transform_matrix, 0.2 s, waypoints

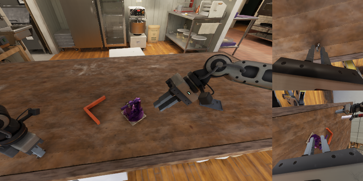R 378 -130 165, 0 71 -71, 1 71 71, 22. L 335 334 23, 0 0 -100, -42 -91 0, 20. Base. Camera 124 -11 466, 75 -10 -65, -13 -99 0
right matrix: -1.000 0.006 0.003 0.378 0.007 0.707 0.707 -0.130 0.002 0.707 -0.707 0.165; gripper: 0.022
left matrix: 0.907 -0.420 -0.005 0.335 -0.420 -0.907 0.003 0.334 -0.006 -0.001 -1.000 0.023; gripper: 0.020
base: 0.000 0.000 0.000

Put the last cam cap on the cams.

right matrix: -1.000 0.006 0.001 0.378 0.005 0.707 0.707 -0.130 0.003 0.707 -0.707 0.165
left matrix: 0.907 -0.421 -0.004 0.335 -0.421 -0.907 0.004 0.334 -0.005 -0.001 -1.000 0.013
